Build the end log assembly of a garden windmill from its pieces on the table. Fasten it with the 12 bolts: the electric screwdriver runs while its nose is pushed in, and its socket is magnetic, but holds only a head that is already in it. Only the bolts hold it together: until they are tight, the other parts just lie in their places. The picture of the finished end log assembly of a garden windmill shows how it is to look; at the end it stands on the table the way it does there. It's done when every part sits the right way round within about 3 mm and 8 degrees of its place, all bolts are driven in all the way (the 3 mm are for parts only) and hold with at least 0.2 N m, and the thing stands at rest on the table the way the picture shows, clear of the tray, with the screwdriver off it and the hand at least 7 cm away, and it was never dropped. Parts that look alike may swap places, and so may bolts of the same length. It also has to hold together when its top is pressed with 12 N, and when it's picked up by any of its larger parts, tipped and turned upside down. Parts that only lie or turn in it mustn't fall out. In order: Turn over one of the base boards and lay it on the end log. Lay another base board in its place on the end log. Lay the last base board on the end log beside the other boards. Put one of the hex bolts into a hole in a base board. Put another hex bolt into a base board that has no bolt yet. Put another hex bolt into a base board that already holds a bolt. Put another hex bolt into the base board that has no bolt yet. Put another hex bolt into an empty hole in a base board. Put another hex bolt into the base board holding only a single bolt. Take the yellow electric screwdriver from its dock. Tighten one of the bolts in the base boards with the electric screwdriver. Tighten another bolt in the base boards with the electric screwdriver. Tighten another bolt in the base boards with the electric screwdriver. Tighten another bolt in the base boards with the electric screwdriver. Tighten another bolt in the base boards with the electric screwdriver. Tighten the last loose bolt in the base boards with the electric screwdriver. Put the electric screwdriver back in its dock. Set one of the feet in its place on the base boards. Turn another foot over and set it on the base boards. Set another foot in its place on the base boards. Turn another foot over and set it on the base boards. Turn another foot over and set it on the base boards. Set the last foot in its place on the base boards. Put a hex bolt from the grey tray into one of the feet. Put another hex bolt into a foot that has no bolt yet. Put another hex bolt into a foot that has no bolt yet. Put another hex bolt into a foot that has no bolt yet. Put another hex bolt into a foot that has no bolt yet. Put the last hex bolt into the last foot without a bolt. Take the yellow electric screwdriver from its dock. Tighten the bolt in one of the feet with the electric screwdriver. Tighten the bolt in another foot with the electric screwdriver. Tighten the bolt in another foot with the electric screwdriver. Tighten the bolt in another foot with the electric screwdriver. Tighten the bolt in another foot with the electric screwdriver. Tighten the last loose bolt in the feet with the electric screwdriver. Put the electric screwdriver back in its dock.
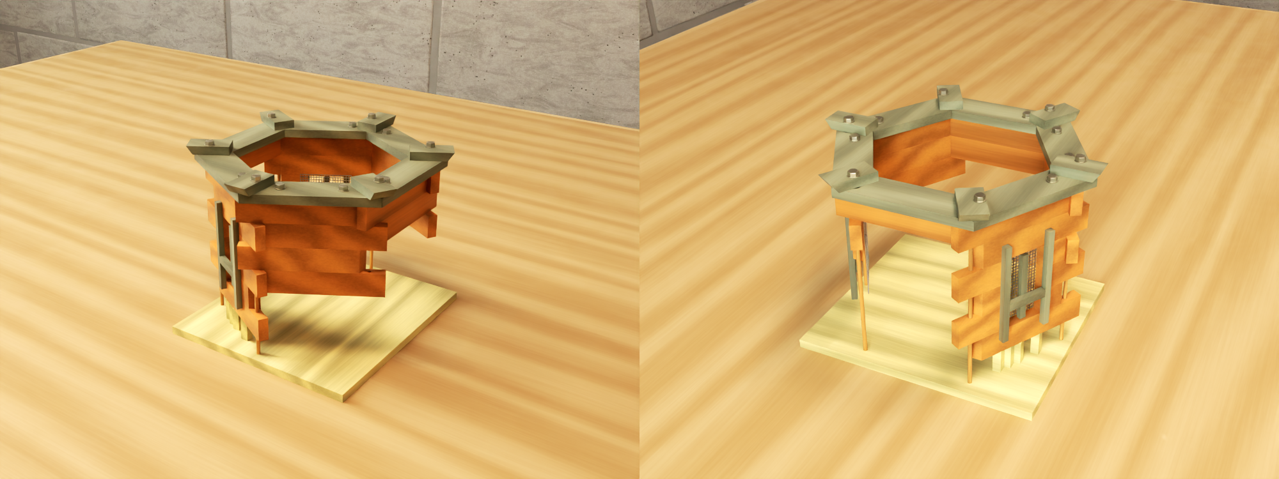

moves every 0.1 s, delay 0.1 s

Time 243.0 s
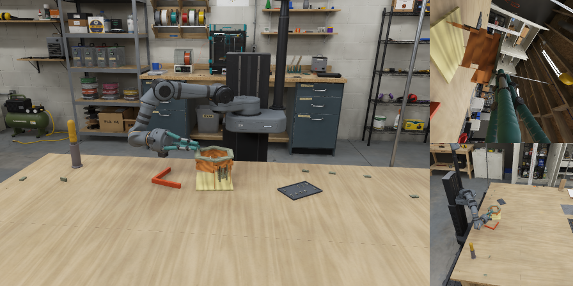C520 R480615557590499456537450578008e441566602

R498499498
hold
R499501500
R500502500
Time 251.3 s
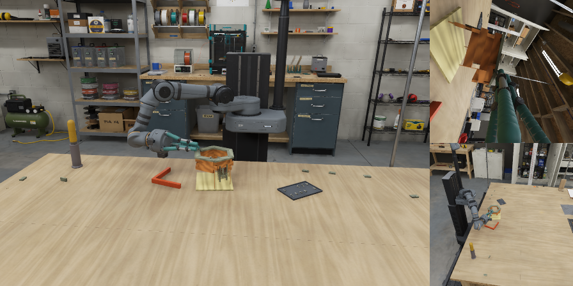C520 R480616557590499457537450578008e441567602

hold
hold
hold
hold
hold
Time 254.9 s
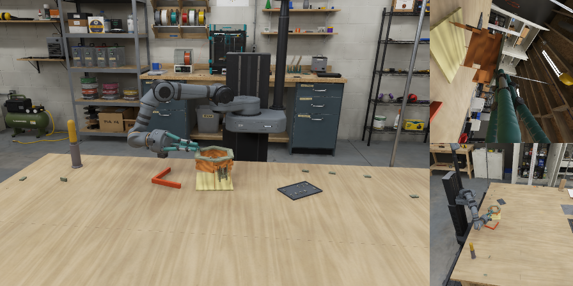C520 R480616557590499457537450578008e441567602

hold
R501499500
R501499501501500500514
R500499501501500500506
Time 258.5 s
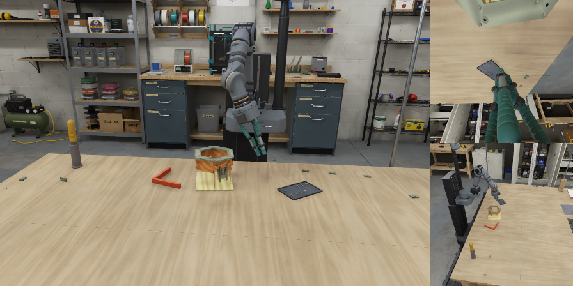C520 R547618546537592490444531577012e530508594

R531521492500473515500
R531521492501473514500
R530522491502473513500
R530522491503473512500
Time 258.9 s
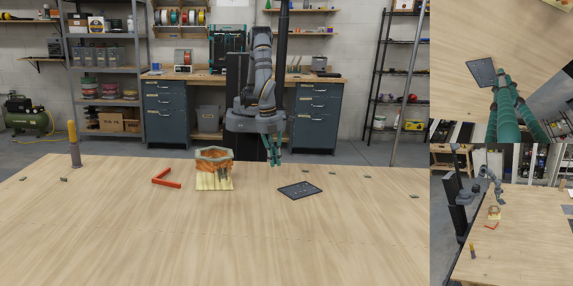C520 R561628542517599501412515546012e546513582

R529521491504473511500
R525518492504476510500
R520516493504480508500
R514514495503486505500
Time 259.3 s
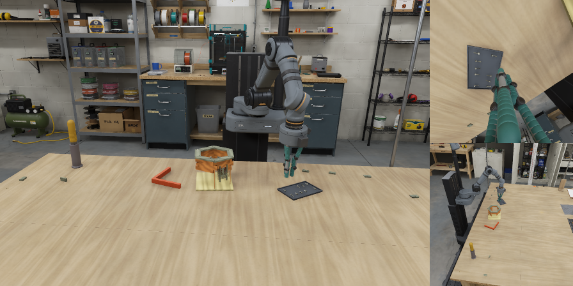C520 R573637538498599511400497508012e563522570

R509512497502492503500
R504508498501496501500
hold
hold
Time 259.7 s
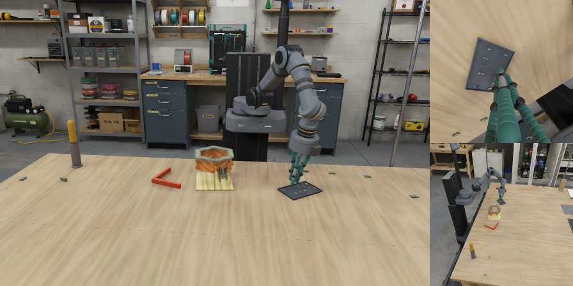C520 R578642537490598515401491493012e570528565

hold
hold
hold
hold
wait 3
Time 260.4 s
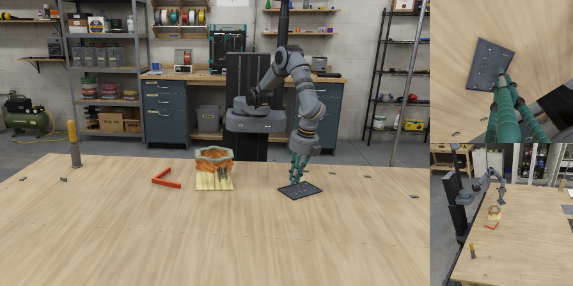C520 R578643537491599514401491493012e570528565

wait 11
R502501501
R505502503500499500500
R507503505500498500500
R507504506500498500500
R506504505500498500500
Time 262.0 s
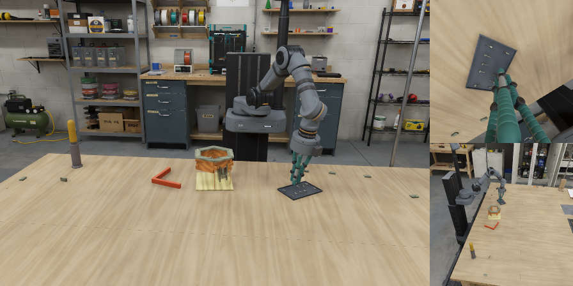C520 R579643538490599514401492492012e571528565

R505504504
R503504503500499500500
R501504501
R500503500
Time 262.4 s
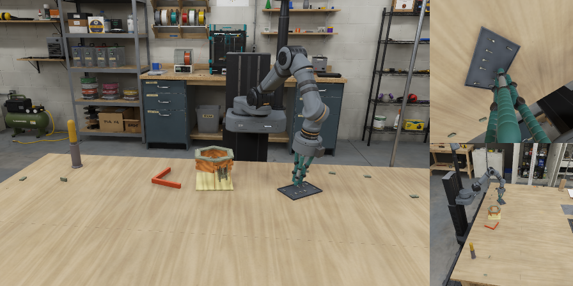C520 R581645540490598514401491489012e573529566

hold
R500501500
hold
hold
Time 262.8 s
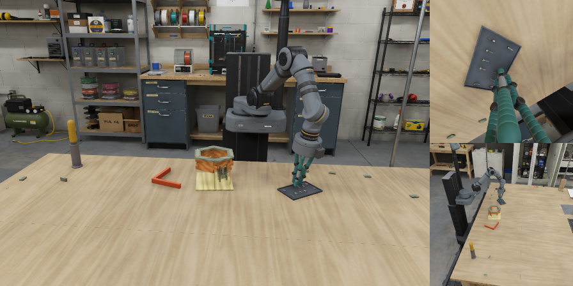C520 R582646540490599514401491489012e573529565

hold
R501501500
R501503499
R501503499
R500502500
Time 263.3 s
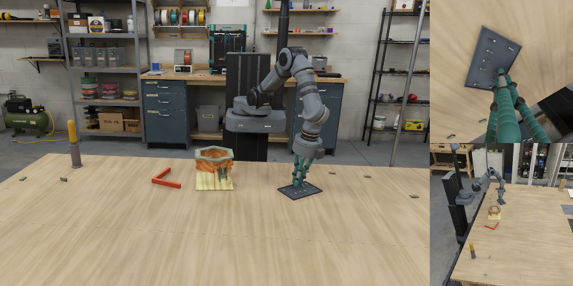C520 R582647539490599514401491489012e573530565

R500502501
R500502501
R500502500
R500502500
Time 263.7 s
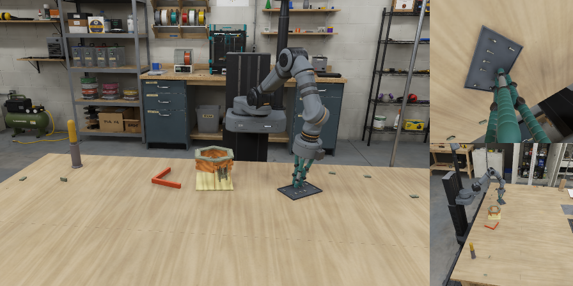C520 R582648540490599514401491489012e574530565

R500502500
R500502500
R500500500
hold
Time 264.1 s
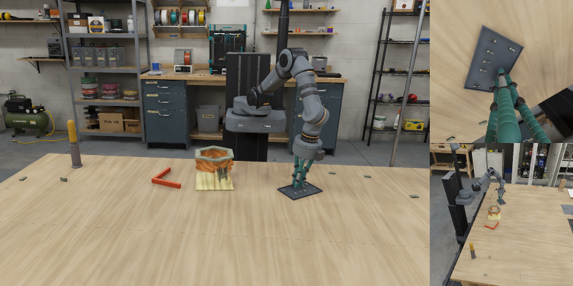C520 R582648540490599514401491489012e574531564

hold
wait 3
R500500500500500500497
hold
hold
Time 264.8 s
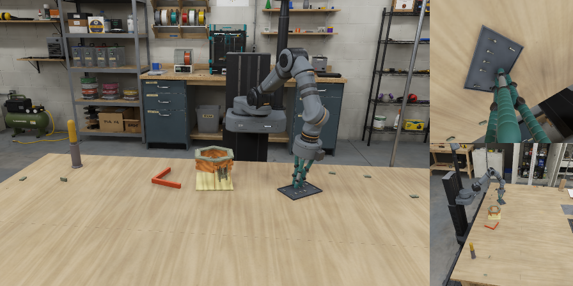C520 R582648540490599514401491489011e574531564

R500500500500500500497
hold
hold
hold
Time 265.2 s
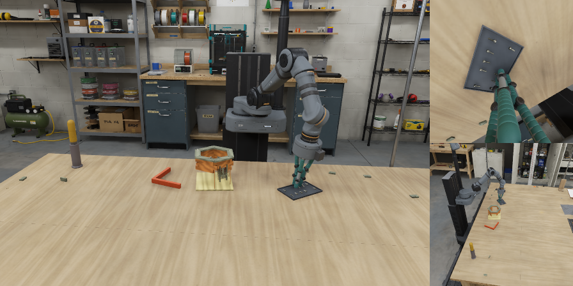C520 R582648540490599514401491489009e574531564

hold
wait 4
R500499500500500500495
hold
R500497500
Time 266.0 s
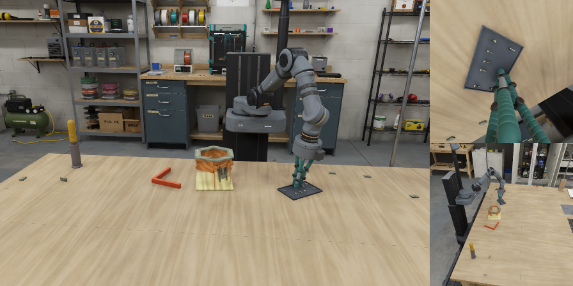C520 R582648540490599514401491489009e574531564

R500495500
R495491499499504499500
R487486496496511496500
R480483493493519493500
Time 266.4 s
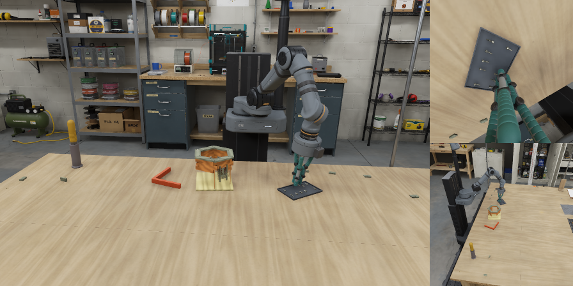C520 R581645539492599513400493494009e573529566

R474481492492524491500
R472480491493527489500
R472479491494527488500
R471479493495527487500
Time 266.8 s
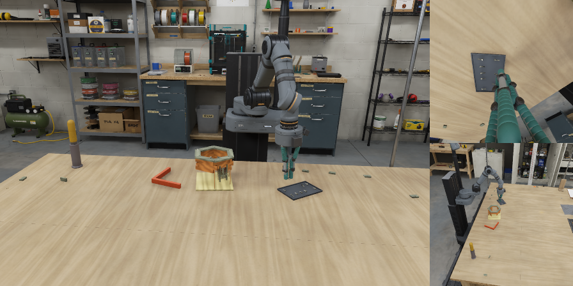C520 R569636536509600501405508530009e557519572

R471480495496527487500
R471479496497527486500
R471478496498526485500
R471477496499525483500
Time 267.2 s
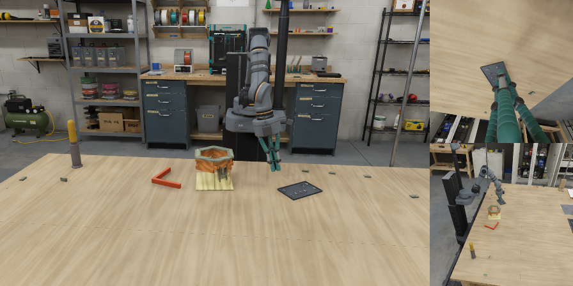C520 R556627533526596487429528564008e541513581

R471477497500525482500
R471476501502525481500
R471476505503524481500
R470476508503523480500
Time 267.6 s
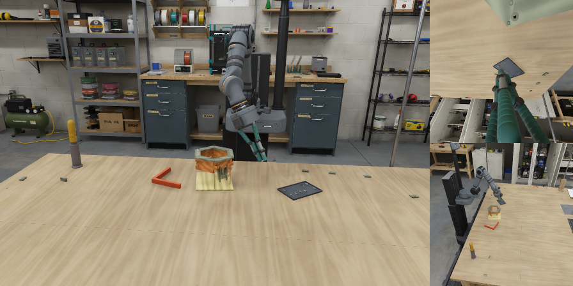C520 R543617533543586474467542585008e526510590

R469477509505522479500
R469480512506520478500
R469486516507519478500
R469491520508519477500
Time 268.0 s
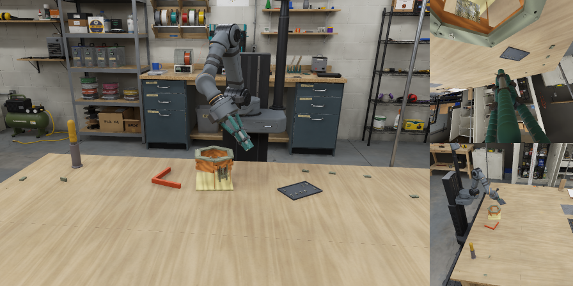C520 R530607538558572462510540591008e512509597

R468492523509518476500
R468492523509516476500
R467492523510515475500
R468492524511514475500
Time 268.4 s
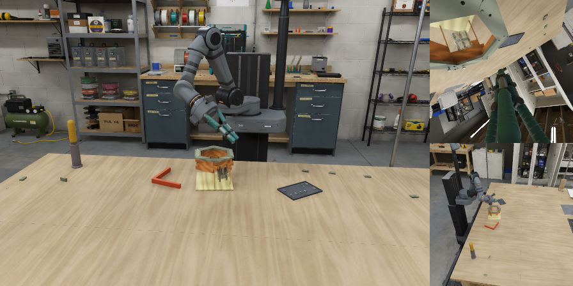C520 R516604548569555453545518587008e493512601

R468492526511513474500
R470493528511511474500
R471494527511509475500
R474495524510507477500
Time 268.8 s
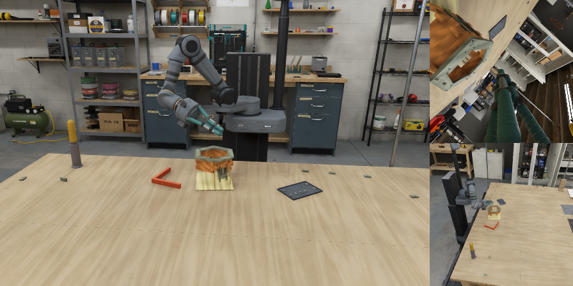C520 R502600560577534446562483577008e470520608

R479497520509505480500
R484498515507504484500
R489499510505503489500
R493499507503501493500
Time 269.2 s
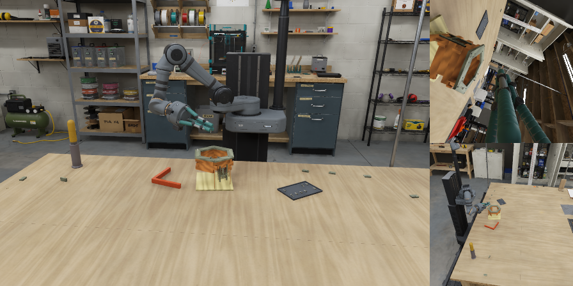C520 R494599568580518443559457569008e455529616

R497500503502500497500
hold
R500500499500500500500
hold
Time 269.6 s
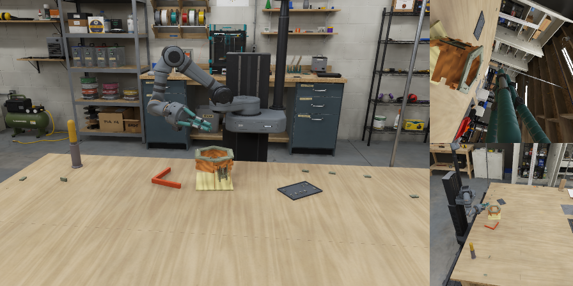C520 R492599569580516443557453567008e453531617

hold
R501500500
R506499495498499505500
R513499488495498510500
R521501482492496517500
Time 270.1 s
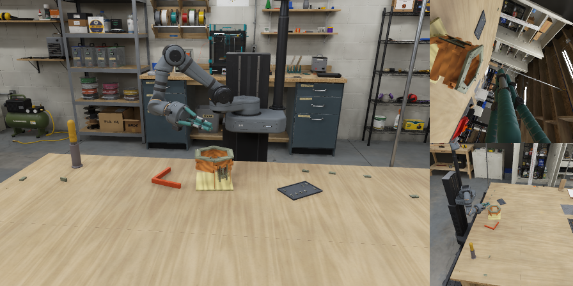C520 R494598568580519443559458569008e454530617

R526503478490494522500
R529505476489492526500
R530507474488490527500
R531509474488488527500
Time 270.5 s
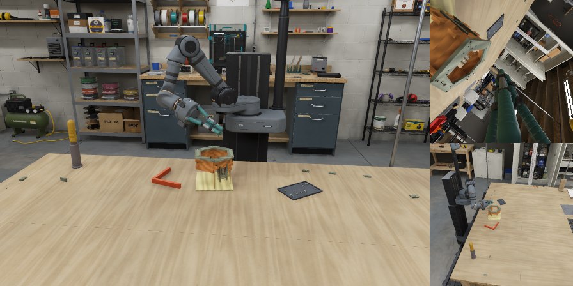C520 R505600558576537447560490579008e469521609

R531510475489487526500
R531510476490485526500
R532509477490484526500
R532509477491483525500
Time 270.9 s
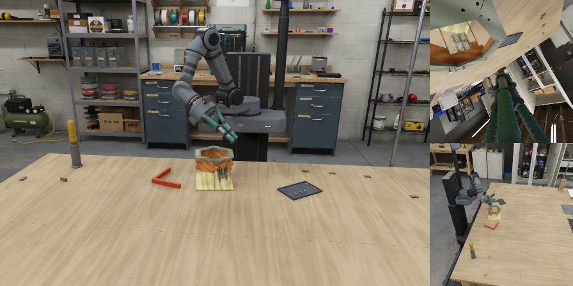C520 R519604547568558455538524589008e491513601

R532510478491482524500
R532513480492480523500
R531516484493479523500
R531518489494478522500
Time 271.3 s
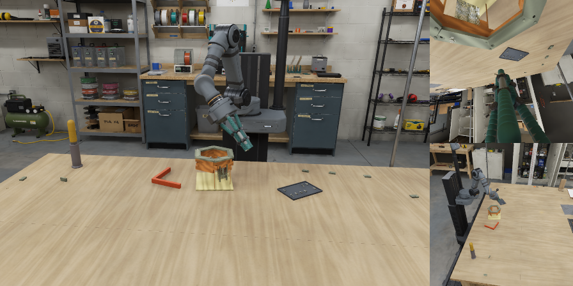C520 R533610537555576466499542591008e511510596

R532520492495477521500
R532521495497476520500
R531522497498476520500
R531522499498475519500
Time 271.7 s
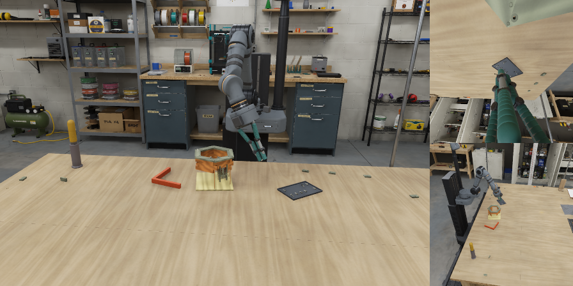C520 R546618534539589478455539580008e526510590

R532521501499474517500
R531520503501473516500
R531519505503473516500
R531519507504472515500
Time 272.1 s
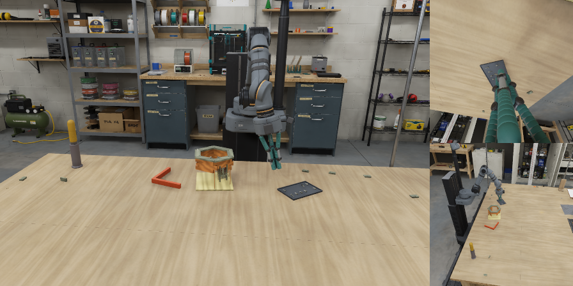C520 R560628534522597491419523554008e541512582

R531519508505472514500
R530518508506473513500
R528517508507474511500
R523515508507477509500
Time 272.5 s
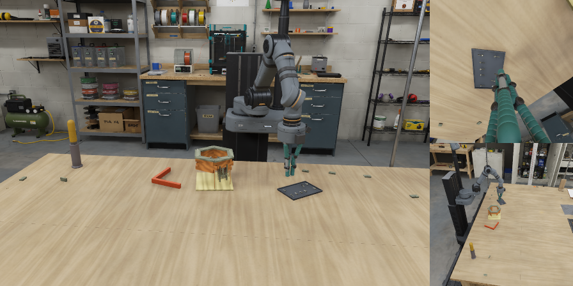C520 R574636537502600505401501516008e559518574

R518513507507481507500
R513511504505487504500
R508510502502493502500
R504507501501497500500
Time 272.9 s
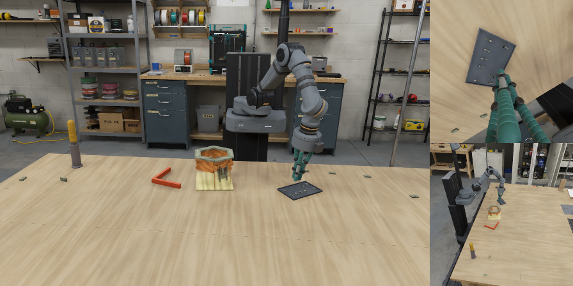C520 R581641540490599513401492491008e571526568

R501502501500499500500
R500500500
hold
hold
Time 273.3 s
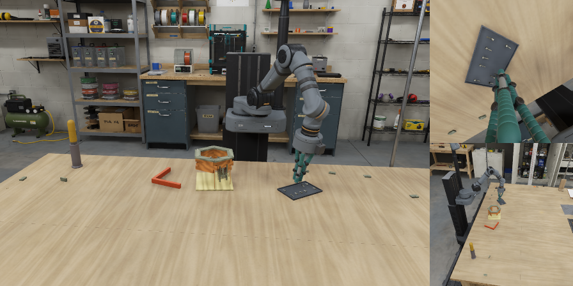C520 R582643540490599513401491489008e573527567

R500501500
R500503500
R500504499
R500504499
R500504499
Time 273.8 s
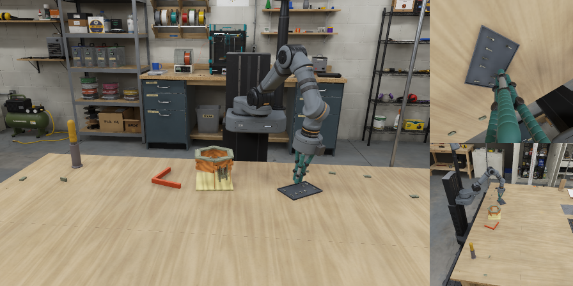C520 R582644540490599513401491489008e573528567

R500504500
R500503500
R500503500
R500503500
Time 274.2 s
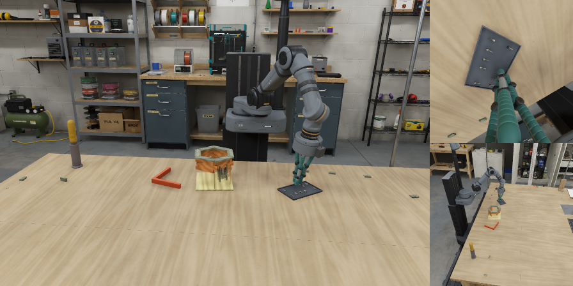C520 R582645540490599513401491489008e573529566

R500504499
R501504499
R501503500
R500503500
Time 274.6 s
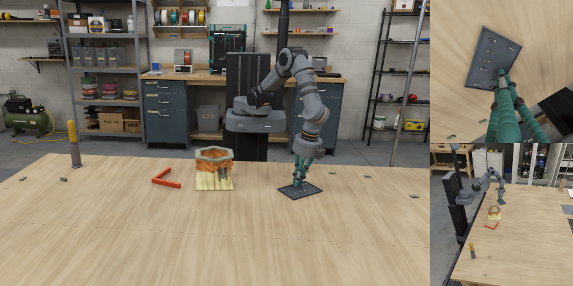C520 R582647539490599514401491489008e574530565

R500503500
R500503500
R500503500
R500503501
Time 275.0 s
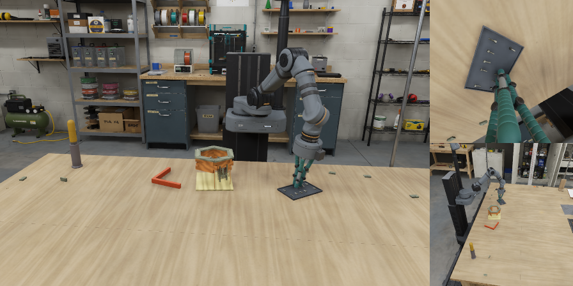C520 R582648539490599513401491489008e574531565

R500500500
hold
hold
hold
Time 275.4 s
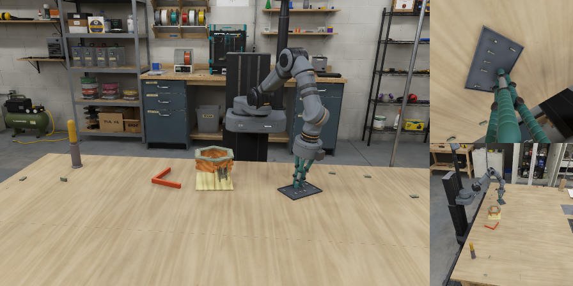C520 R582648539490599513401491489008e574531565

hold
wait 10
R500500500501500500500
R500500500501500500514
R500500500500500500506
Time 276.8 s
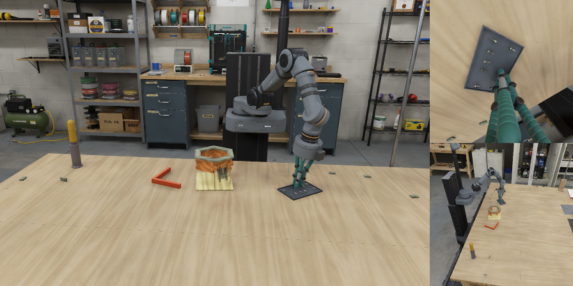C520 R582648539490598514401491489008e574531564

hold
hold
R500500500
R500498500
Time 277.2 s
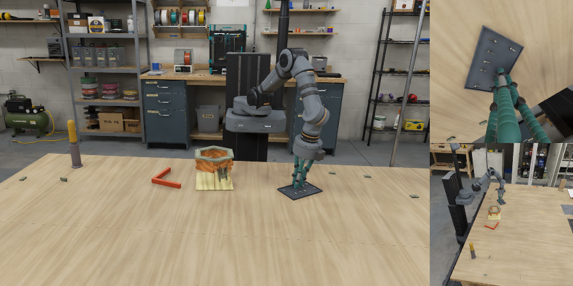C520 R582648539490599514401491489014e574531564

R500495500
R500492501
R498489499500500500503
R492486493
